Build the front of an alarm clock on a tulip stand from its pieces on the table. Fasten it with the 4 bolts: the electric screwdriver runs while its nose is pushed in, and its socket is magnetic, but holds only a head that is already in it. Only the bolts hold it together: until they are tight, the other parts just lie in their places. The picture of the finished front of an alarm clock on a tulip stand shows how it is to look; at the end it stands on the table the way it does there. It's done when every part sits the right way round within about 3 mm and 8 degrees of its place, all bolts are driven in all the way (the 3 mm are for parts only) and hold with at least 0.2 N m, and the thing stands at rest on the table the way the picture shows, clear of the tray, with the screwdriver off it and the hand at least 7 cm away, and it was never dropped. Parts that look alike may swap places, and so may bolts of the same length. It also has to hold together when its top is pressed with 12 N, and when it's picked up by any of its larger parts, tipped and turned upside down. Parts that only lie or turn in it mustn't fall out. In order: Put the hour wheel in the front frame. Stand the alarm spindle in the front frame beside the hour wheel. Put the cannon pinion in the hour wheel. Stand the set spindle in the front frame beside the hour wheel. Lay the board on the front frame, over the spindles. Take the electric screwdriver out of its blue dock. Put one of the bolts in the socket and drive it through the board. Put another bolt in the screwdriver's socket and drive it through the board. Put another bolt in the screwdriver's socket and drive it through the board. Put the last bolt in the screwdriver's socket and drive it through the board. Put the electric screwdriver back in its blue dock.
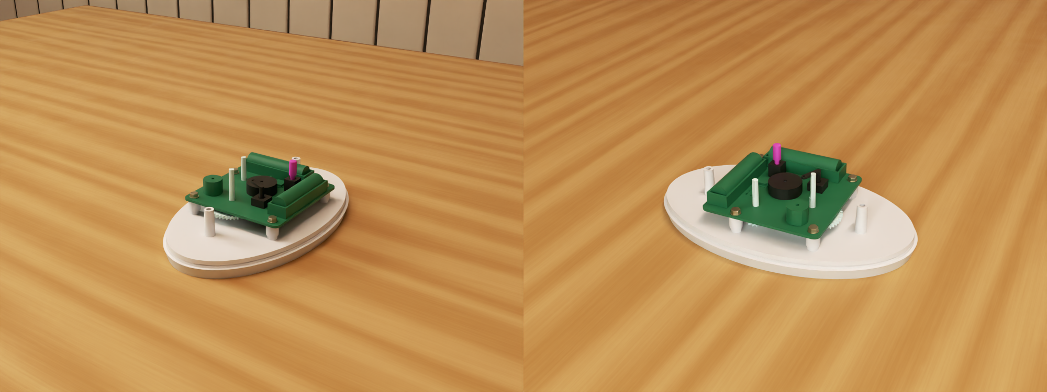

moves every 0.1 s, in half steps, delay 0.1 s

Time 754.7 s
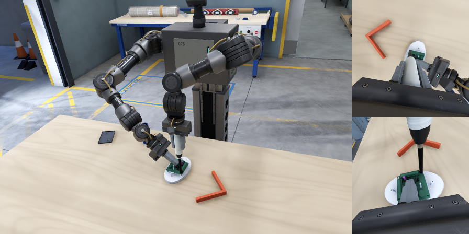C531 R491705483571561466456500410000e406631549 L494673472500600499409500542030e549575475

hold
hold
L500510500
hold
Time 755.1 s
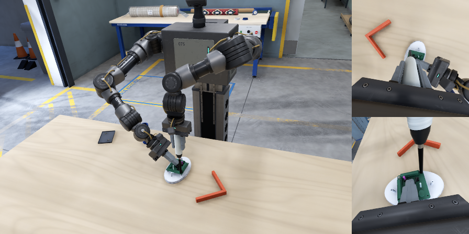C531 R491705483571561466456500410000e406631549 L494673471500600500409500542030e549576475

hold
hold
hold
L500510500
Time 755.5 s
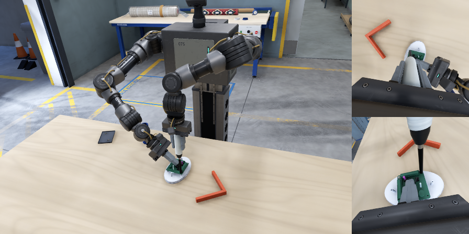C531 R491705483571561466456500410000e406631549 L494673471500600500409500542030e549576475

hold
hold
L500510498
hold
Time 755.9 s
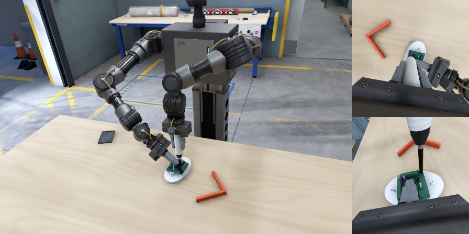C531 R491705483571561466456500410000e406631549 L494673471500600500409500542030e549576475

hold
L500510500
hold
hold
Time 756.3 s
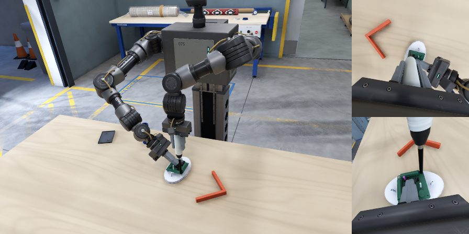C531 R491705483571561466456500410000e406631549 L494673472500600500409500542030e549576474

hold
hold
L500512500
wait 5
Le528626468
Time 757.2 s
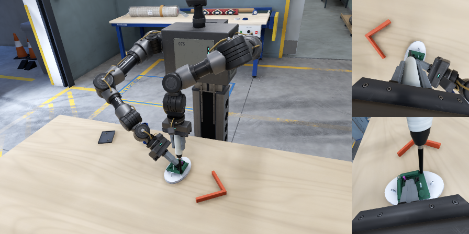C531 R491705483571561466456500410000e406631549 L494673472500600499409500542030e549576474

hold
hold
hold
hold
